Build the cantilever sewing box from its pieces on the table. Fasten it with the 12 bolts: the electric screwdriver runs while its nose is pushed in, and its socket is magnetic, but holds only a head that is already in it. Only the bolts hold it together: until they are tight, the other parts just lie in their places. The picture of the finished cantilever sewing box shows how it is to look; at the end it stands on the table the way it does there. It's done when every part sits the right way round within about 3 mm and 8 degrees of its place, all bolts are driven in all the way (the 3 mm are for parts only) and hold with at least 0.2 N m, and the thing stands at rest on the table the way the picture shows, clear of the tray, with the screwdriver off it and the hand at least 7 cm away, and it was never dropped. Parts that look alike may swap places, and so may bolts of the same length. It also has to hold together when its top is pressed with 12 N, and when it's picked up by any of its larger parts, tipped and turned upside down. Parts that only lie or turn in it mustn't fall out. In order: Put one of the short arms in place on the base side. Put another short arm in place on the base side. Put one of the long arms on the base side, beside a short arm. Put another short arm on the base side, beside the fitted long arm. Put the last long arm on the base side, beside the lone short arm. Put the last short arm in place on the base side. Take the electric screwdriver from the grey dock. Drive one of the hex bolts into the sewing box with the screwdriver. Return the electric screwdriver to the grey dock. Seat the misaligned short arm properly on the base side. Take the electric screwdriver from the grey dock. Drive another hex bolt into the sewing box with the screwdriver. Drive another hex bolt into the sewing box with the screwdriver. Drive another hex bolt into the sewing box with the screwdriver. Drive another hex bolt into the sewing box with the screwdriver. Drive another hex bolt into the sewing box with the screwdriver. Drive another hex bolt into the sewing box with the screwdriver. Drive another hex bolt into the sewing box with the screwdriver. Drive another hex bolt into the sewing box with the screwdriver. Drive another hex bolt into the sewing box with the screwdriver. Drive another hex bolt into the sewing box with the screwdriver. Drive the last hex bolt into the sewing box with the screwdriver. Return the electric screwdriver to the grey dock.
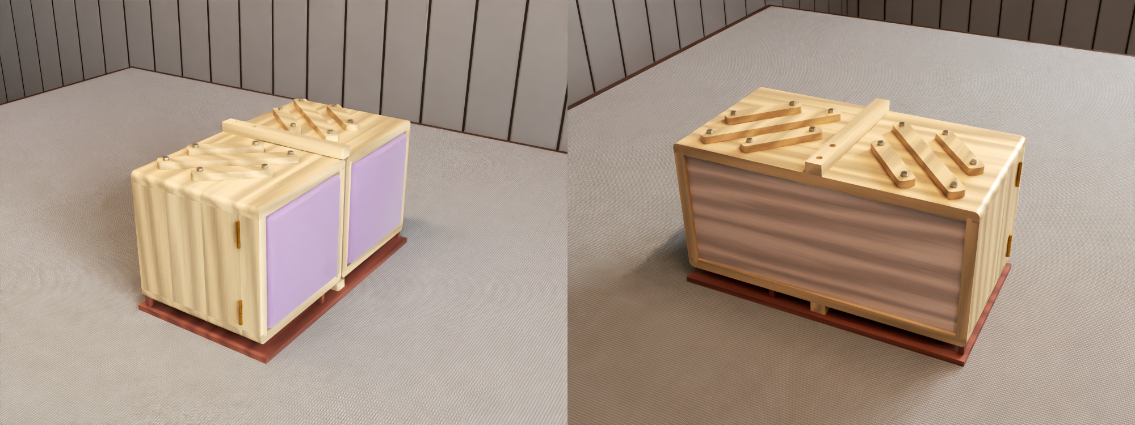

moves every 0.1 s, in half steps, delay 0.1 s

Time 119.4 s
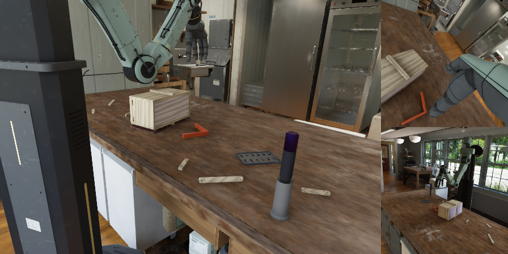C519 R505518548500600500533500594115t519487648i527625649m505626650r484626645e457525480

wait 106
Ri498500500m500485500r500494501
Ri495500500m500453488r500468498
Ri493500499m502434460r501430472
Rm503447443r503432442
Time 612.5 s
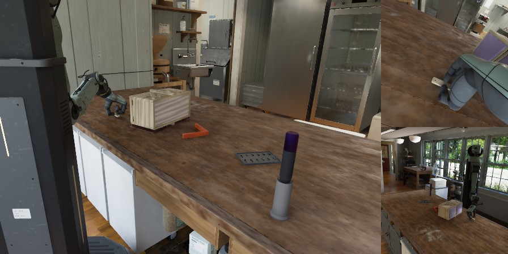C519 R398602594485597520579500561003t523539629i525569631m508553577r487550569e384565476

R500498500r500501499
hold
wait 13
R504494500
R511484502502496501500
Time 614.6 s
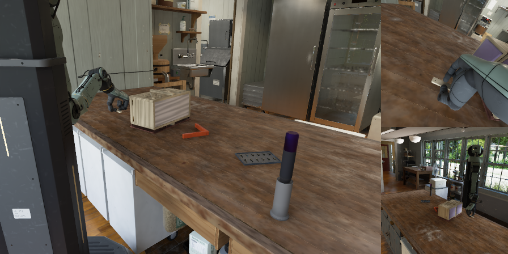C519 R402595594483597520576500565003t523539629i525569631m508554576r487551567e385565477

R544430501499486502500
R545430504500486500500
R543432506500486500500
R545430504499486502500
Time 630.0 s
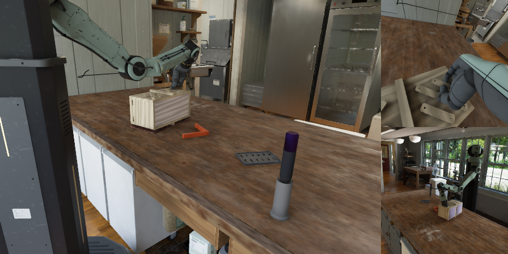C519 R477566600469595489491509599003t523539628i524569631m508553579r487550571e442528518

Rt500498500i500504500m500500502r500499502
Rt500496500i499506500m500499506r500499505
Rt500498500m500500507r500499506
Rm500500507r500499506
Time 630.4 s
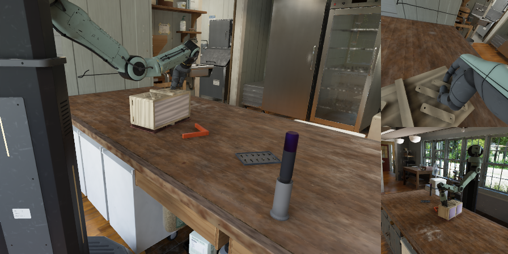C519 R477566600469595489491509599007t523537628i524573631m508553582r487549573e442528518

Rt500501500m500500503
Ri500500499m500500502
Rt500501500m500500502r500500501
hold
R498496499r500500501
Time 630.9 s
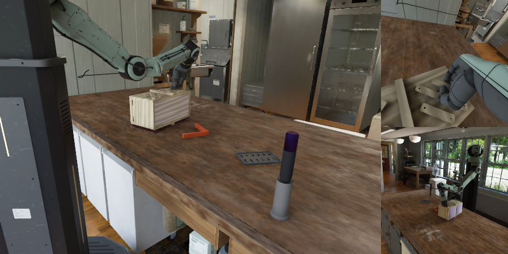C519 R477566600469595489491509599008t523537628i524575630m508552589r487548579e442528518

R498490499
R500488496
R501488491500498500500
R503492483500496500500
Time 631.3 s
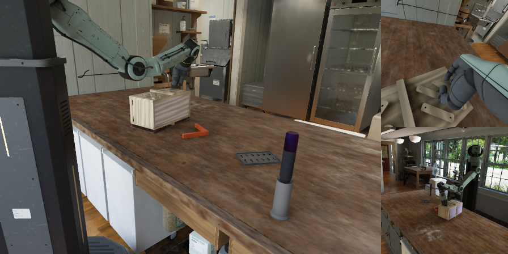C519 R477564599469595489491508599008t523537628i524575630m508552590r487548580e442528518

R505498477500496500500
R504502479
R502504485500498500500
R501508494
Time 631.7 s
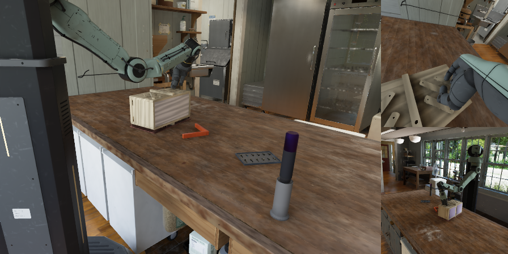C519 R477563595470595489489508599008t523537628i524575630m508552590r487548580e442530515

R501510498
R500508500
hold
R498504499i500501501
hold
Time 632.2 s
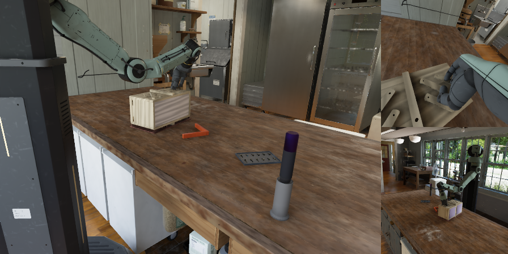C519 R478565594470595489488508599008t523537628i524575630m508552590r487548580e442530515

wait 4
Ri499501502
R500500500
R503492499
R510480504501500498500
R523470512504500498500t500499500i500501499
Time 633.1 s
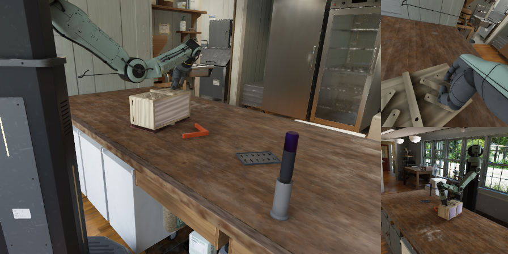C519 R478564594470595489488508599008t523537628i523576632m508552590r487548580e442530515

R543468522509498496500
R553472528510498495500
R545482526509500494500
R530490516508502495500
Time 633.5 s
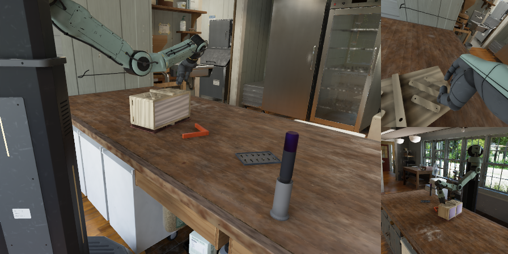C519 R486558599472596493487503599009t523536628i523577631m508553590r487548580e448522518

R513496506
R503498502
hold
hold
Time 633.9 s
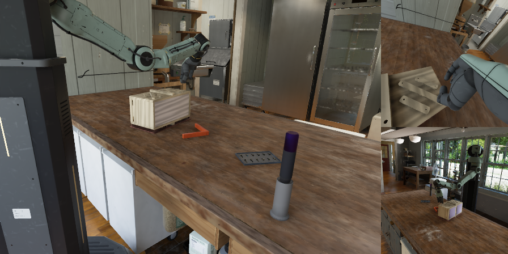C519 R491556601474597497488500599009t523536628i523577631m508553590r487548580e450519518

hold
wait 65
Rt500498502i500502503m500500501
Rt500490511i498513513m499498513r500499507
Rt501476519i499530519m498515539r499500530
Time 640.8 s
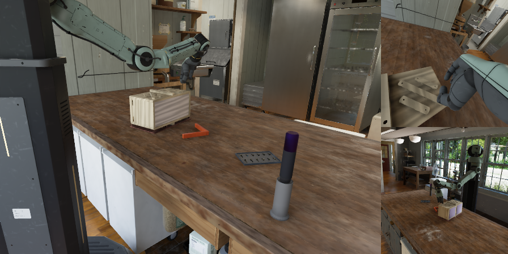C519 R491557601474597497488500599011t522535630i523578633m508552591r487548580e450519518

Rt499463518i502541514m497552555r497532559
Rt500465509i505533504m498564543r496565557
Rt497475500i505515499m499551519r498575531
Ri503504499m500525502
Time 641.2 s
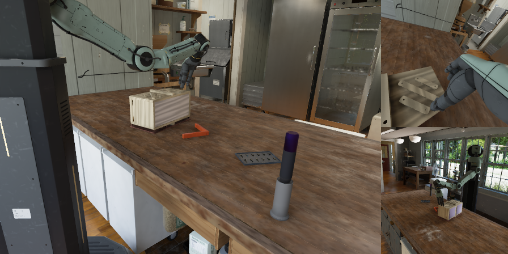C519 R491557601474597497488500599100t522495650i525623650m505606649r483593646e450519518

Rm500514500r501521498
hold
hold
hold
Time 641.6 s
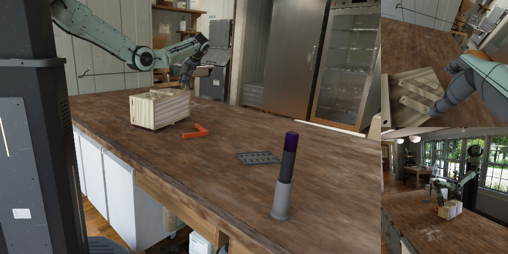C519 R491557601474597497488500599115t520487647i527625649m505626650r484627646e450519518

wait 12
R500496496501500498500
R502484482503504495500
R502476466504510490500
R504474453505514489500
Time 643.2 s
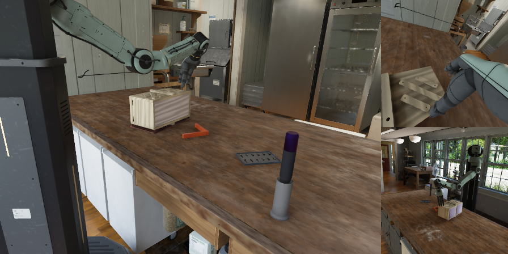C519 R491554599477597499491499600115t520487647i527625649m505626650r484627646e449521517

R501474446505514489500
R503478443506514487500
R502488436505518484500
R503498427504522482500
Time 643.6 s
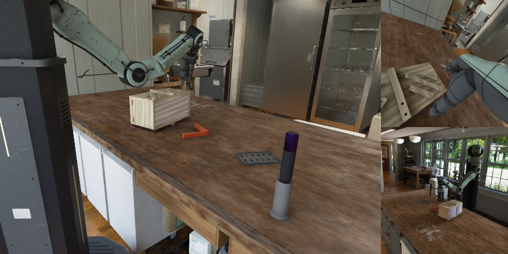C519 R492549587488599506502494600115t520487647i527625649m505626650r484627646e444533508

R505500420504522479500
R506498419504524479500
R506500419504524479500
R505502420502524478500
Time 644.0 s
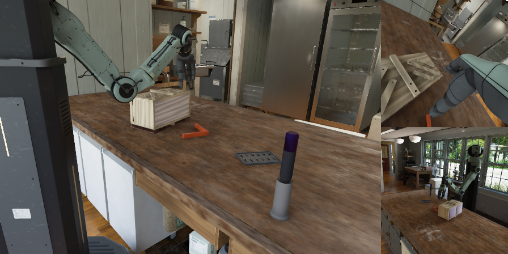C519 R494548570506599511519488597115t520487647i527625649m505626650r484627646e435547497

R505500420500526477500
R507496422499526478500
R507494422498526477500
R505494423498526477500
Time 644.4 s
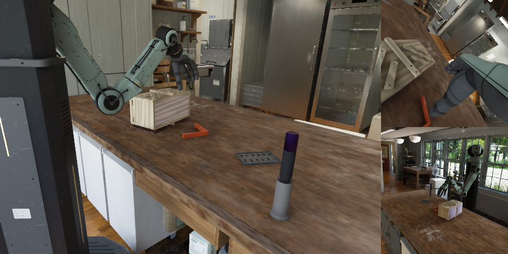C519 R496547552525596510535482592115t520487647i527625649m505626650r484627646e424556486

R506494430497524479500
R507494440496522483500
R503498464496514491500
R502500489498504496500
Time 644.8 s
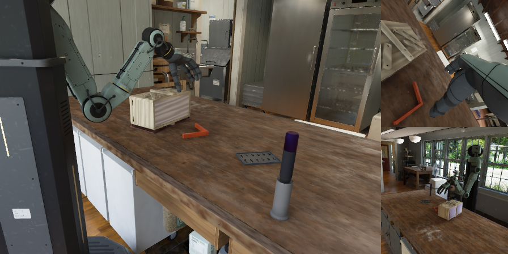C519 R498545537539592503548477585115t520487647i527625649m505626650r484627646e415561479

hold
hold
hold
hold
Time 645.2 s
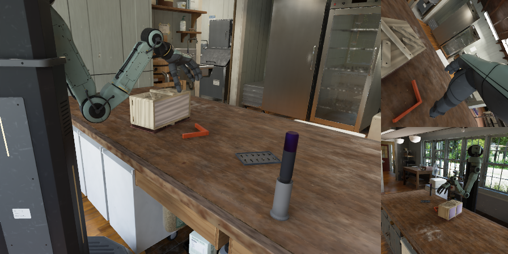C519 R498546537540592502548477585115t520487647i527625649m505626650r484627646e414562479

B500500502
R495500504 B500500508
R487500513500498500500 B500500517
R479500522500494500500 B500500526
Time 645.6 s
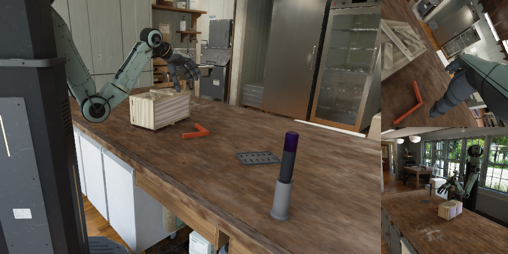C519 R496546539540592503546477586115t520487647i527625649m505626650r484627646e413562479

R474500526500492500500 B500500534
R474500526500492500500 B500500542
R474500524500494500500 B500500548
R473500521500494500500 B500500554
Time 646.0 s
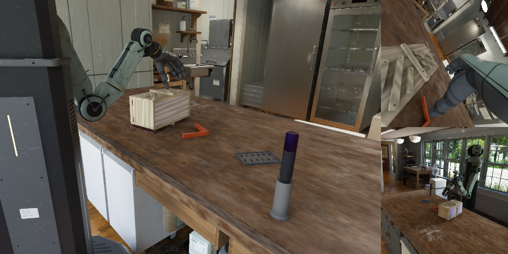C519 R478546556539592509531477592115t520487647i527625649m505626650r484627646e408562483

R475500517500494500500 B500500559
R480500513500494500500 B500500562
R485500509 B500500563
R490498505500498500500 B500500563
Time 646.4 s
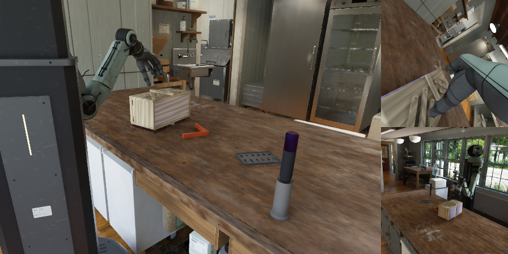C519 R450546575536592517510478597115t520487647i527625649m505626650r484627646e398562487

B500500563
B500500561
R504500498 B500500557
R512500496502502501500 B500500552
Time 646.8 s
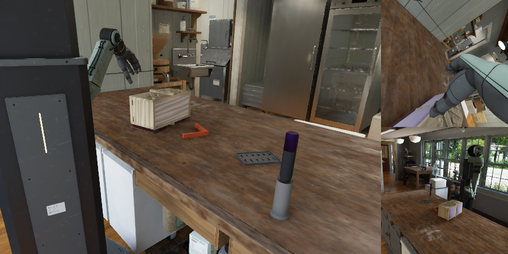C519 R423546585532592524491478597115t520487647i527625649m505626650r484627646e389562489

R519500496502504501500 B500500546
R524500496500504500500 B500500539
R529500495500504500500 B500500531
R532500494500506500500 B500500523
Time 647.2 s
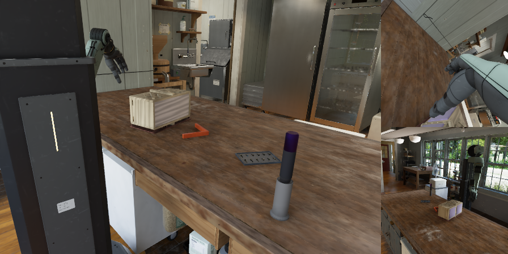C519 R407546588529592528480477595115t520487647i527625649m505626650r484627646e383562489

R535500493500508500500 B500500514
R536500494500508500500 B499500505
R536500494500508500500 B493500500
R529500495500506500500 B482500499
